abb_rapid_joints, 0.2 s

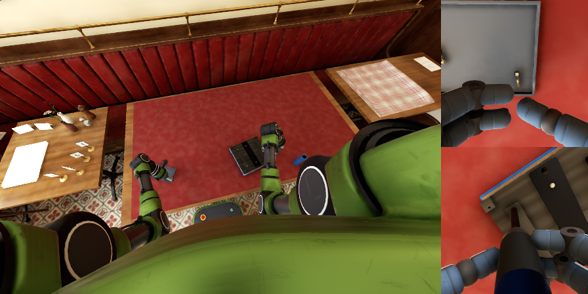R joints 19 -3 101 -39 -94 -99, 402 -404 904, 0 2 -100, 26 97 2, 18, tips 0 -17 126, 12 21 130, -12 16 129. L joints 16 2 78 26 -110 43, 405 268 800, 0 0 -100, -55 -83 0, 3, tips 0 10 130, 12 -9 130, -12 -10 130. Torso joints 752. Base. Camera 91 -12 1738, 43 -10 -89, -23 -97 0
T_ROB_R: MoveAbsJ [19.4,-3.3,101.2,-39.0,-93.6,-98.5], vmax, fine, tool0;
T_ROB_R: g_MoveTo 18.0;
T_ROB_R: Set_thumb [0.0,-16.9,126.3];
T_ROB_R: Set_index [11.5,20.8,130.1];
T_ROB_R: Set_middle [-11.5,15.8,128.7];
T_ROB_L: MoveAbsJ [16.2,1.7,78.2,26.2,-110.3,42.7], vmax, fine, tool0;
T_ROB_L: g_MoveTo 2.8;
T_ROB_L: Set_thumb [0.0,10.4,129.5];
T_ROB_L: Set_index [11.5,-9.3,130.5];
T_ROB_L: Set_middle [-11.5,-9.6,130.4];
Set_torso [752.3];
Set_base [0.0,0.0,0.0];

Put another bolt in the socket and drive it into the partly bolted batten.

T_ROB_R: MoveAbsJ [19.4,-3.5,99.8,-38.8,-92.4,-97.5], vmax, fine, tool0;
T_ROB_R: g_MoveTo 3.3;
T_ROB_R: Set_thumb [0.0,-0.9,116.4];
T_ROB_R: Set_index [11.5,3.3,122.2];
T_ROB_R: Set_middle [-11.5,3.8,122.8];
T_ROB_L: MoveAbsJ [16.1,1.7,78.2,26.2,-110.4,42.9], vmax, fine, tool0;
T_ROB_L: g_MoveTo 2.9;
T_ROB_L: Set_thumb [0.0,10.5,129.9];
T_ROB_L: Set_index [11.5,-9.4,130.8];
T_ROB_L: Set_middle [-11.5,-9.4,130.5];
Set_base [0.0,0.1,0.0];
